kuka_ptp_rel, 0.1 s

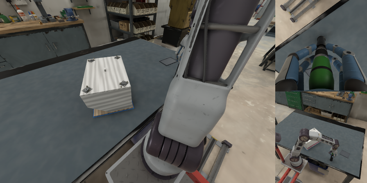R joints 63 17 102 0 61 -123, 553 -451 143, 0 0 -100, 49 87 0, 24, tips 18 -19 147, 18 21 147, -18 21 147, -18 -20 146. Torso joints 226. Base. Camera 311 138 439, 53 -45 -72, -65 -76 0

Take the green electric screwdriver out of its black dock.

GRIP(15.1)
SET_thumb({thumb_x 0.0, thumb_y 1.6, thumb_z 0.0})
SET_index({index_x 0.0, index_y -1.5, index_z 0.0})
SET_middle({middle_x 0.0, middle_y -1.5, middle_z 0.0})
SET_ring({ring_x 0.0, ring_y 1.5, ring_z 0.0})
